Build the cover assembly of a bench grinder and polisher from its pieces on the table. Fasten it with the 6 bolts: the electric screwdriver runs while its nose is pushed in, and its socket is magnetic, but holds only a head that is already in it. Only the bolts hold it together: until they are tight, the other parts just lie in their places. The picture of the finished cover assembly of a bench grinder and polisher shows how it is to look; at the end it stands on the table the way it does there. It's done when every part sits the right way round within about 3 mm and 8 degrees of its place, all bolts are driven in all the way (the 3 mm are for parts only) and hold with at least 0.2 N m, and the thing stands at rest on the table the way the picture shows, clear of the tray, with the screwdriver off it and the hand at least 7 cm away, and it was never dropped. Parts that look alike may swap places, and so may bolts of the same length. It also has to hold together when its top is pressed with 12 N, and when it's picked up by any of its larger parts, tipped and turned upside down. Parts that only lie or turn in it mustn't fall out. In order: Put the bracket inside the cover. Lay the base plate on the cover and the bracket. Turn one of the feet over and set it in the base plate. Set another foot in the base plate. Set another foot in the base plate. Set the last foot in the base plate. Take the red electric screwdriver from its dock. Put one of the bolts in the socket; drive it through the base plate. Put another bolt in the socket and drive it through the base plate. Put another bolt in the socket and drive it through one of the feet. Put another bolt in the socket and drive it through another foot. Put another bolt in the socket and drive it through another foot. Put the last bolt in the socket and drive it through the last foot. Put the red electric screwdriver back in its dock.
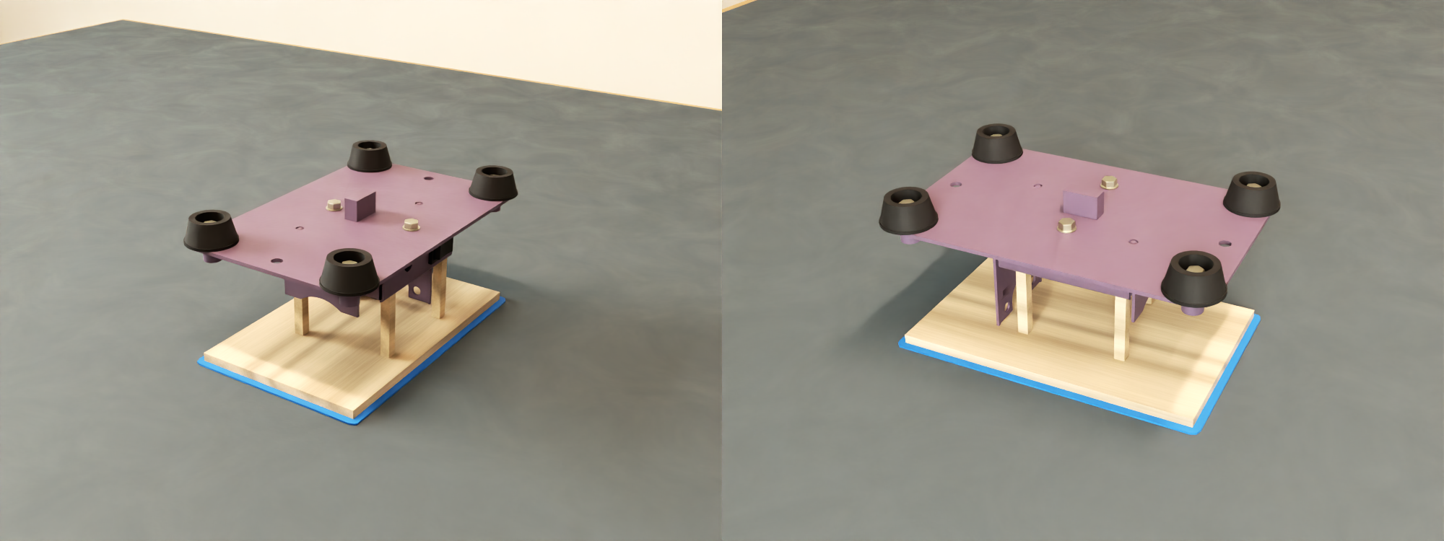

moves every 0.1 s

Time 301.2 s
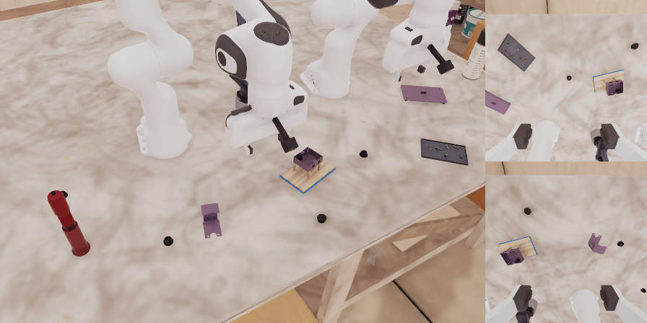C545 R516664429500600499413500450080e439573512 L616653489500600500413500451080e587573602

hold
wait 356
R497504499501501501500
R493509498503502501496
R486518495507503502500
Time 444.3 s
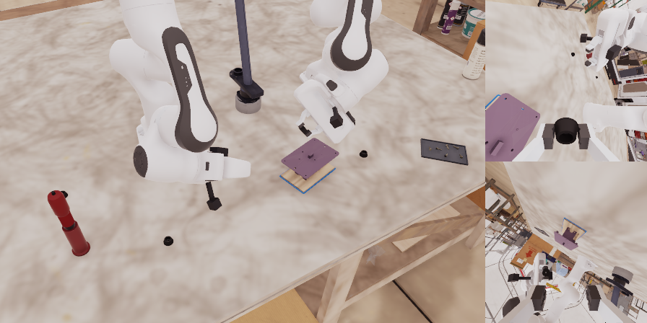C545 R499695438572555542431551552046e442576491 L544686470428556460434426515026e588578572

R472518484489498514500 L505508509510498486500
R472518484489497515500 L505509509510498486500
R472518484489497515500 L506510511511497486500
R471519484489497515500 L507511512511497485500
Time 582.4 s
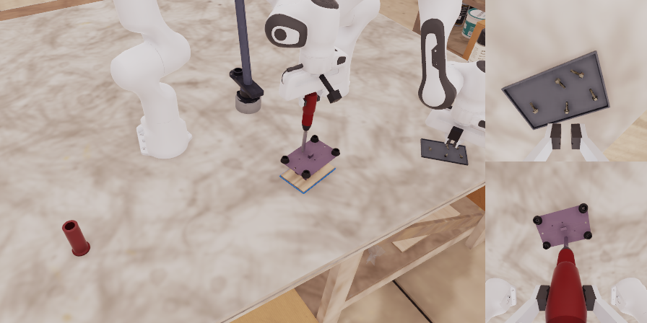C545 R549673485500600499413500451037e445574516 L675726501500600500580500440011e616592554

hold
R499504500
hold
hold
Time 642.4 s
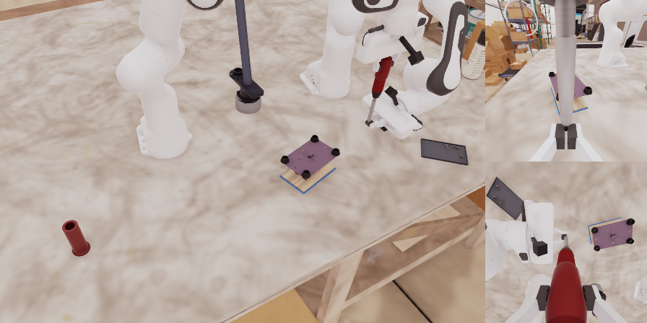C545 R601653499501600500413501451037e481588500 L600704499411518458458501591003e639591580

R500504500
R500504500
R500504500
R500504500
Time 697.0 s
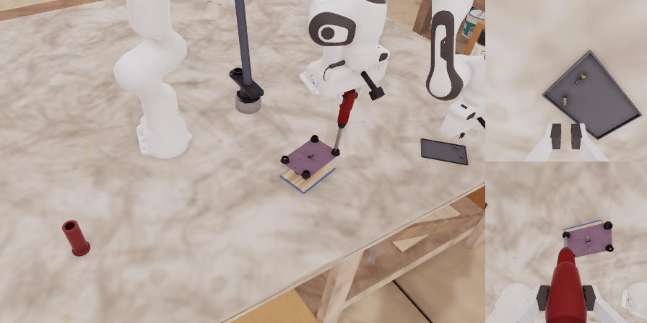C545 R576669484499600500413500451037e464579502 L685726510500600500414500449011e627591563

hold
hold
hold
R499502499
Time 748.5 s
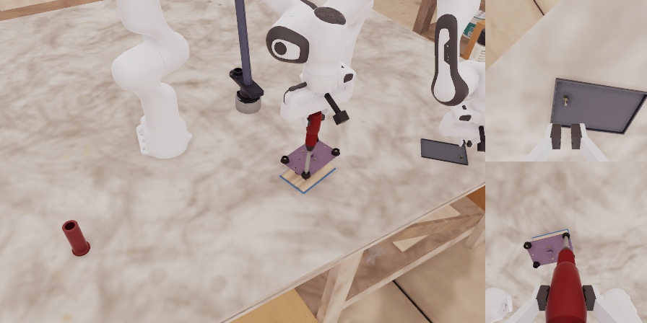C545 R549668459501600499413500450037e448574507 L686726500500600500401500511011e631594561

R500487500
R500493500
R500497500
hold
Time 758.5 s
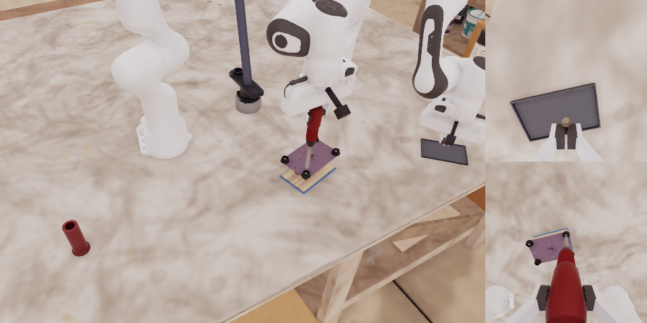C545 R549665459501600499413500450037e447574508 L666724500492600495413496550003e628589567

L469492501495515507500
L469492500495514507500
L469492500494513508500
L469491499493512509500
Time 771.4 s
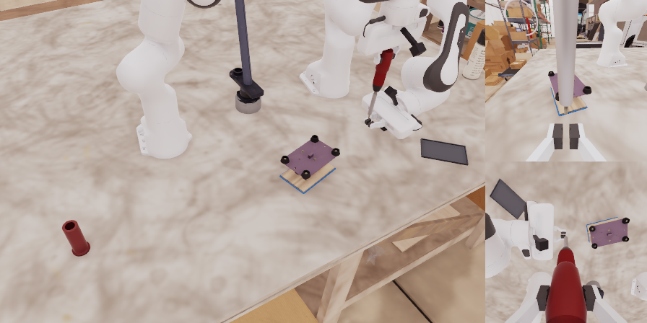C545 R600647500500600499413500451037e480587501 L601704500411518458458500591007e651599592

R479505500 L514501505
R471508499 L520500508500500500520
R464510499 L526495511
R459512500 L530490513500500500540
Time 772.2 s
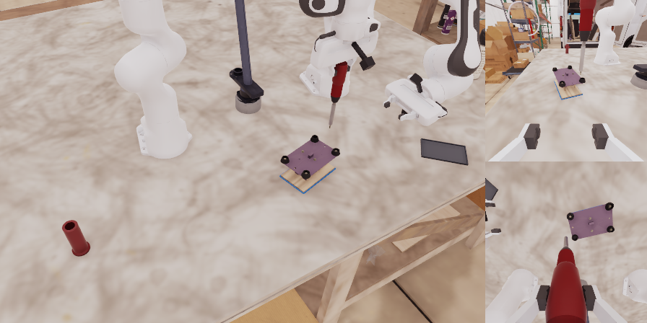C545 R568658499501600499413501451037e453575511 L622698510411518458457500590060e645593601

R473513500 L516494507
R486511499 L509497503
R495508499 L503498501
R500504500
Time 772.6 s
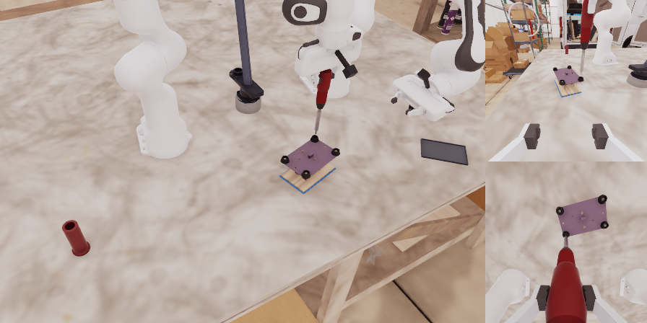C545 R560663499500600499413500451037e447574514 L627696512411518458458500591060e644592602

R501501500
hold
R500499500
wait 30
R500500500
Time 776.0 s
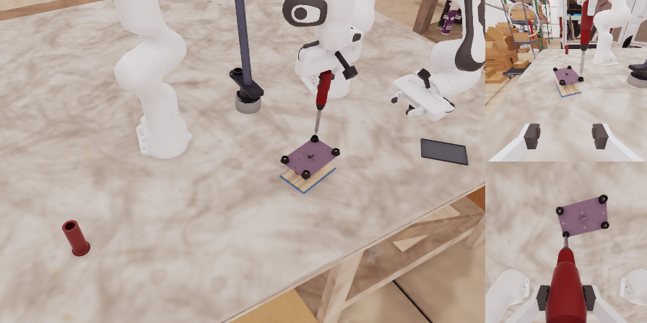C545 R561664499500600499413500451037e448574513 L627696512411518458458500591060e644592602

R500502500
R500505501
R500507501
R499508500
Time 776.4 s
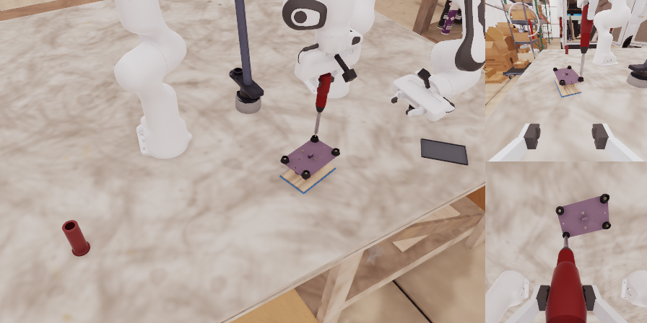C545 R561666499500600499413500451037e449574513 L627696512411518458458500591060e644592602

R499507500
R500505500
R500503500
R500503500
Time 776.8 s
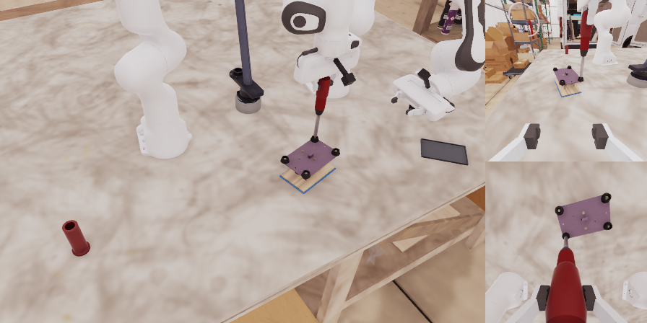C545 R560669499500600499413500451037e450574513 L627696512411518458458500591060e644592602

R500503500
hold
R500500500
hold
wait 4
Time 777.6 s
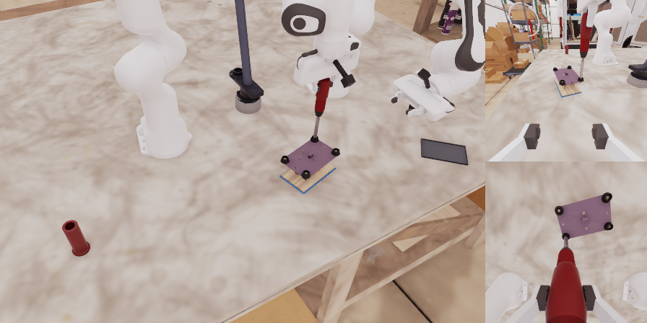C545 R560670499500600499413500451037e450574512 L627696512411518458458500591060e644592602

R500501500
R500504500
R500506500
R500506500
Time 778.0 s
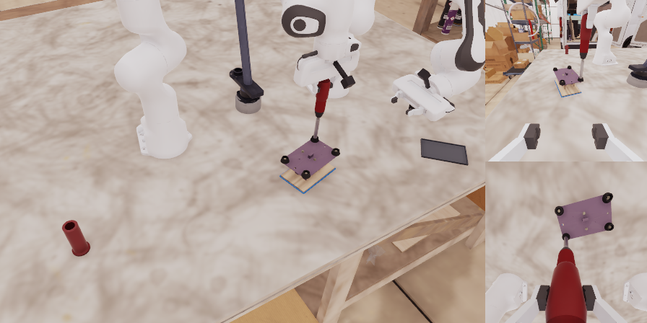C545 R561671499500600499413500451037e451574512 L627696512411518458458500591060e644592602

hold
hold
R499504500
hold
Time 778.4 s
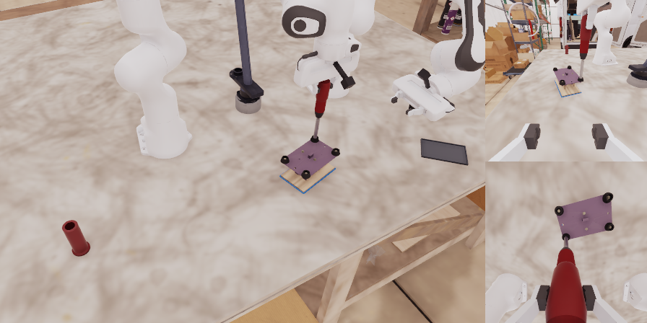C545 R561671499500600499413500451037e451574512 L627696512411518458458500591060e644592602

R499505500
hold
hold
hold
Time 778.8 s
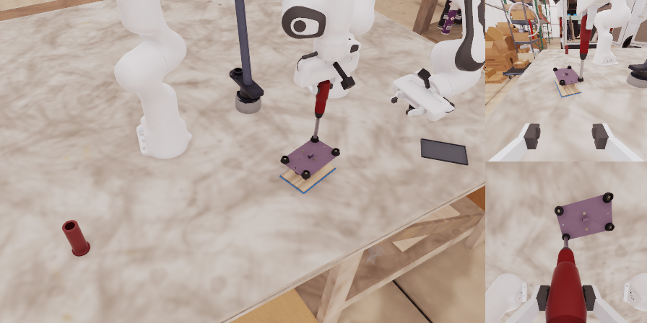C545 R561672499500600499413500451037e451574512 L627696512411518458458500591060e644592602

hold
R500505500
hold
hold
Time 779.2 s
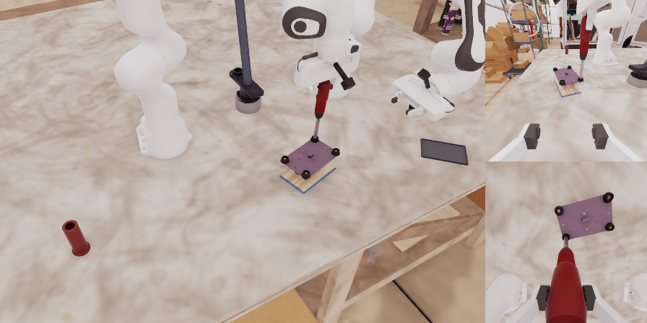C545 R561672499500600499413499451037e451574512 L627696512411518458458500591060e644592602

hold
R499504500
hold
R499504500
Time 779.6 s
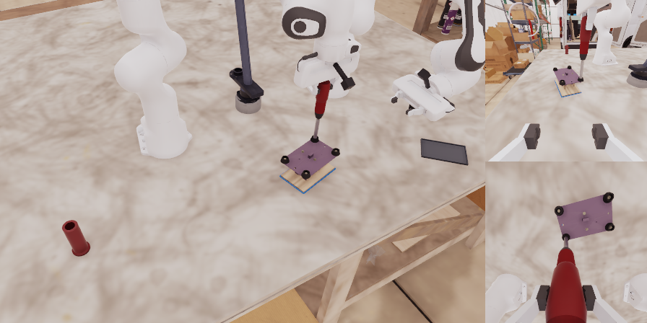C545 R561672499500600499413500451037e451574512 L627696512411518458458500591060e644592602

hold
R499505500
hold
hold
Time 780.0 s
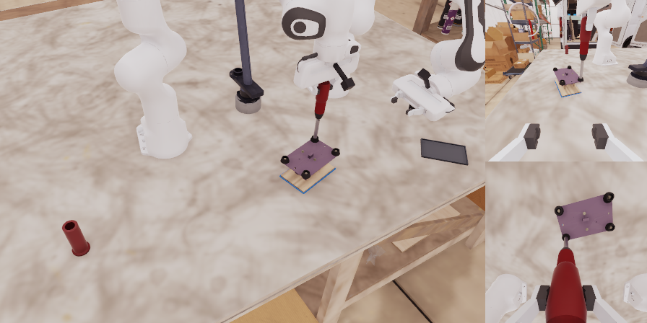C545 R561672499500600499413500451037e451574512 L627696512411518458458500591060e644592602

hold
hold
R499505500
hold
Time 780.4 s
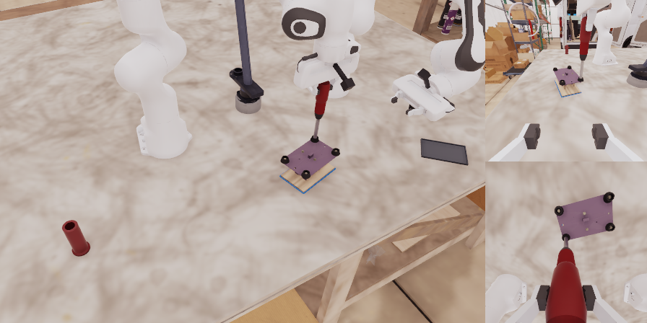C545 R561673499500600499413500451037e452574512 L627696512411518458458500591060e644592602

hold
hold
R500505500
hold
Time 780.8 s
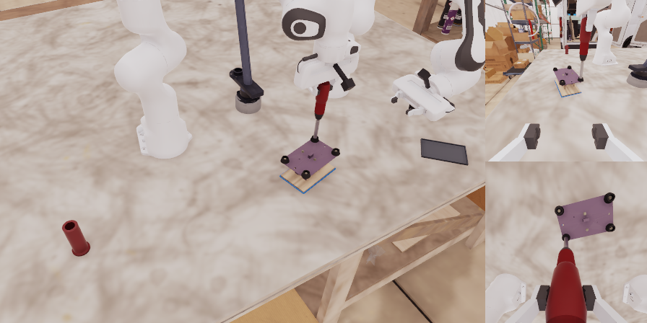C545 R561673499500600499414499450037e452574511 L627696512411518458458500591060e644592602

hold
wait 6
R499504500
R499503500
R499501500
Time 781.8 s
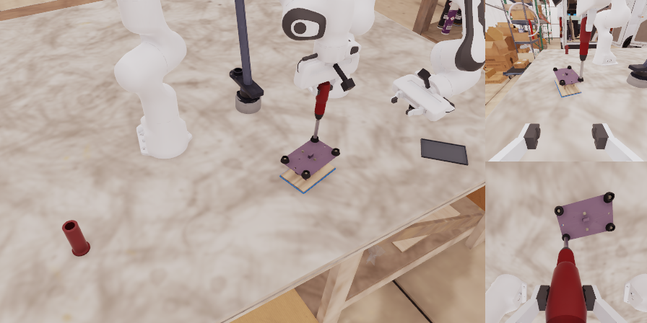C545 R561673499500600499413500451037e452575511 L627696512411518458458500591060e644592602

R499499500
R499497500
R499494500
R500489500
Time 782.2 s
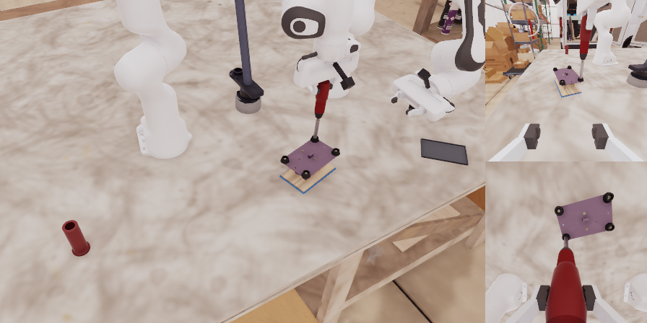C545 R560671499501600499413500451037e451574512 L627696512411518458458500591060e644592602

R500482500
R500483500
R501487500
R500493500
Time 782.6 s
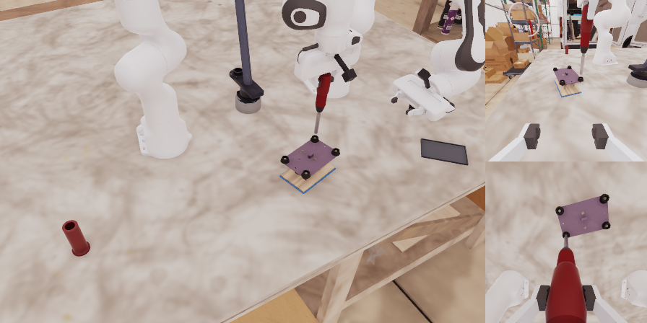C545 R561665499500600499413500451037e448574513 L627696512411518458458500591060e644592602

R500497500
hold
hold
hold
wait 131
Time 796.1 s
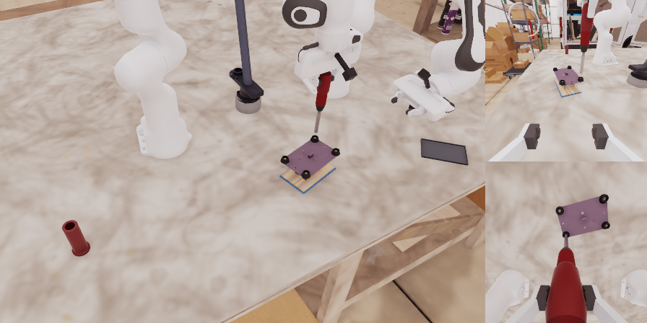C545 R561665499500600499413500451037e448574513 L627696512411518458458500591060e644592602

R496498498
R491496496
R482492491
R472489485
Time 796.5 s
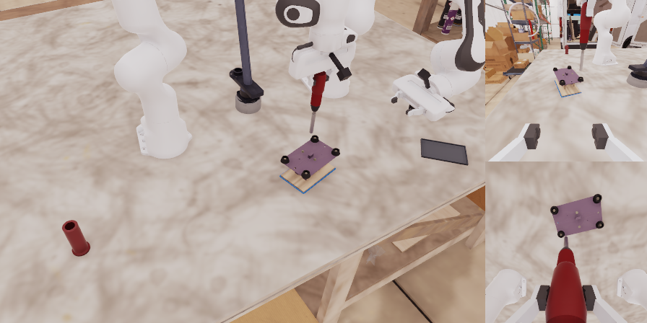C545 R555663496501600499413500451037e444573515 L627696512411518458458500591060e644592602

R465487481
R462486479
R459487477e467503520
R455490476
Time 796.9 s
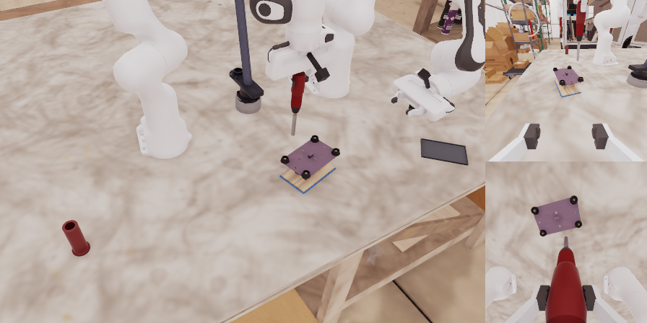C545 R538658486501600499413500450037e430574522 L627696512411517458458500591060e645592602

R453494475
R452495473
R453497473
R454498474
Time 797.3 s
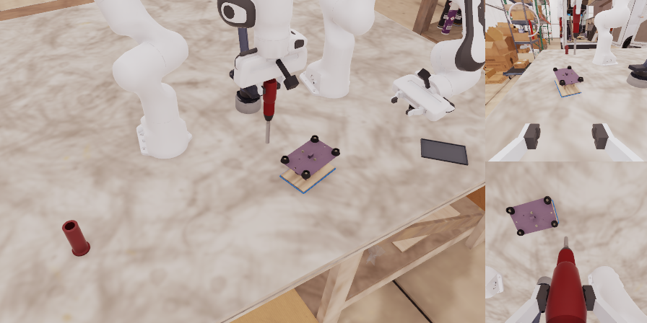C545 R517656475501600499413500450037e416577530 L627696512411517458458500591060e645592602

R454498474
R454497474
R454497475
R454497475
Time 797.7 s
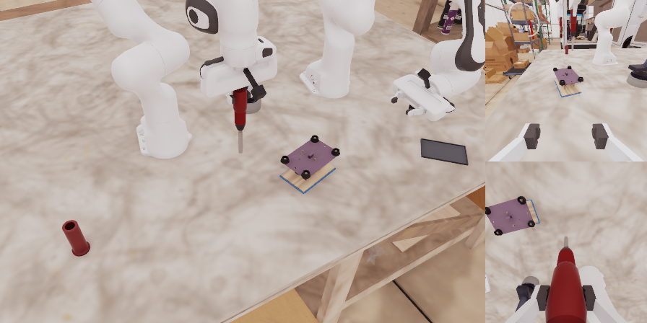C545 R498656464501600500413500450037e406583537 L627696512411518458458500591060e645592602

R454496475
R454495475
R455496476
R455497476
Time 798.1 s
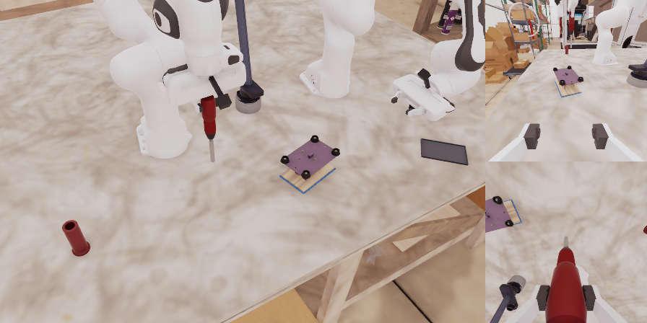C545 R478655453501600500413500450037e401588544 L627696512411518458458500591060e645592602

R454497476
R453496475
R452497474e501502504
R453497474
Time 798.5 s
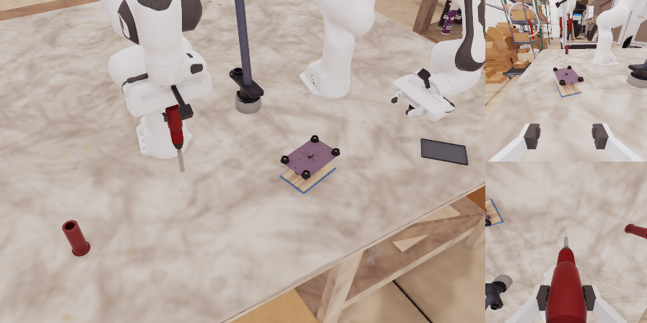C545 R458654442501600500413501450037e401590547 L627696512411518458458500591060e644592602

R454497474
R454496473
R454497474
R454498474
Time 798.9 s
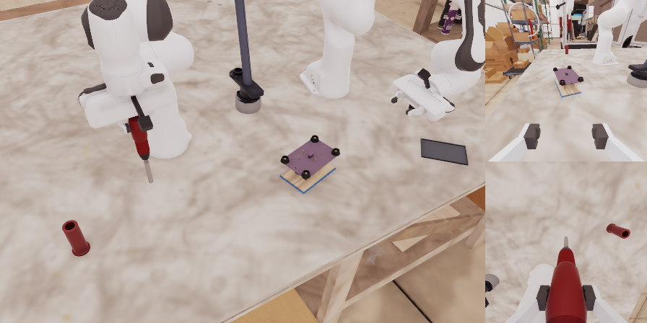C545 R438653430501600500413501450037e404587546 L627696512411518458458500591060e644592602

R454498474
R453498474
R452498473e502491481
R452499473
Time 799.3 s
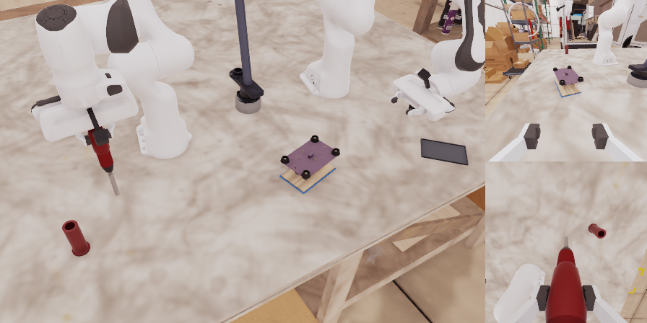C545 R418653419501600500413501451037e406583539 L627696512411518458458500591060e644592602

R454501474
R455504475
R456508475
R458512475
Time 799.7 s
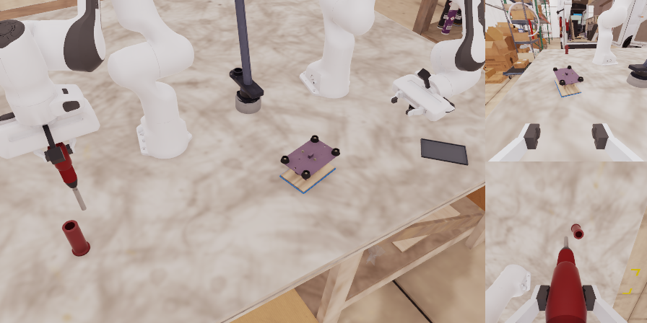C545 R401655410501600500413501450037e408579527 L627696512411518458458500591060e644592602

R468513481
R481511489
R491508495
R497505498
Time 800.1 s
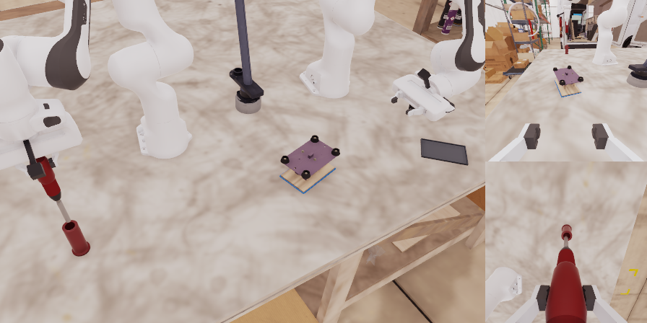C545 R392660404500600500413500451037e411577519 L627696512411518458458500591060e644592602

R500502499
hold
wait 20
R500500500
R500502500
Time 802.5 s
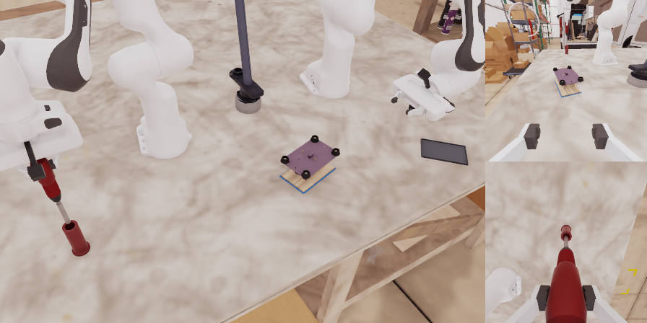C545 R392661404500600499413500451037e411577518 L627696512411518458458500591060e644592602

R500505500
R499508500
R499515500
R500522500
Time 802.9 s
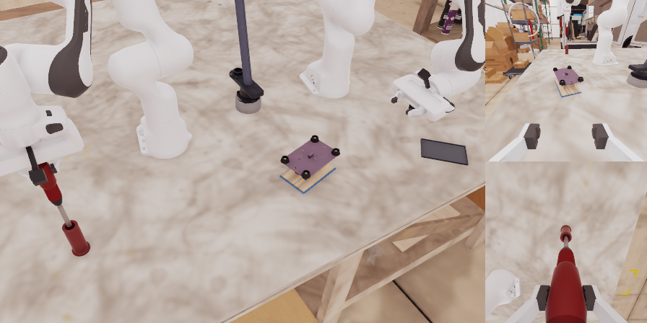C545 R392665404500600500413500451037e412576516 L627696512411518458458500591060e644592602

R500527500
R500529500
R500529500
R500529500
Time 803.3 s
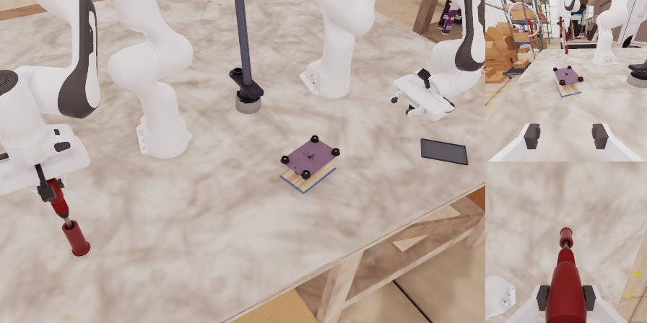C545 R392678404500600500413500451037e415575509 L627696512411518458458500591060e644592602

R499525500
R500520500
R500513500
R500509500
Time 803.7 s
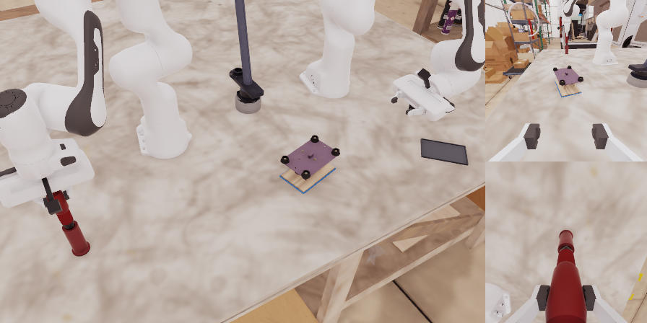C545 R392688404500600500413500451037e420575501 L627696512411518458458500591060e644592602

R500505500
R500503500
hold
hold
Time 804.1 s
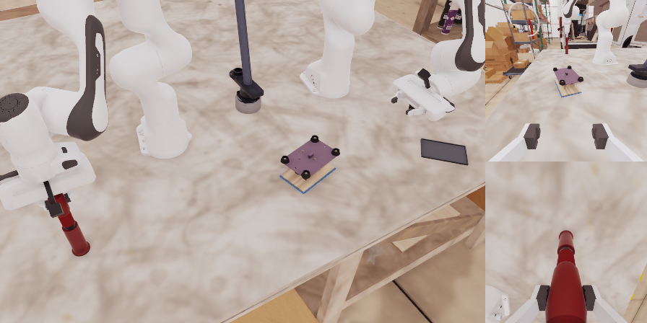C545 R392690404500600500413500451037e421575499 L627696512411518458458500591060e644592602

hold
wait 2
R500500500499500499521
hold
hold
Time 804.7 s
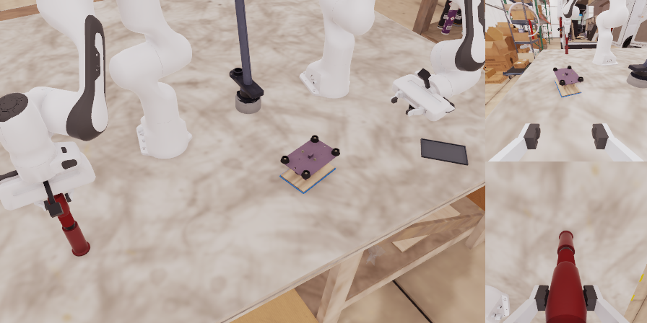C545 R391690404500600499413500451047e421575499 L627696512411518458458500591060e644592602

R501500500500500500500
hold
hold
hold
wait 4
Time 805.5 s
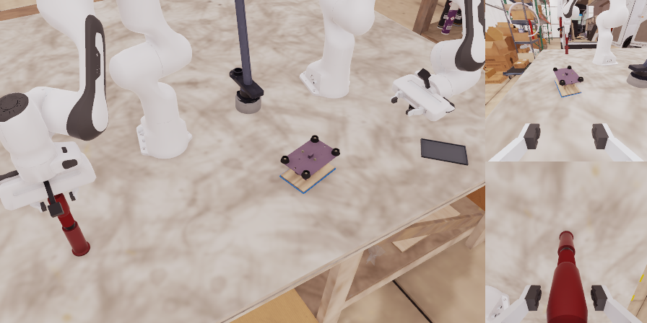C545 R392690404500600499413500451058e421575500 L627696512411518458458500591060e644592602

Re505499498
R500499500
R499497500
R499493500
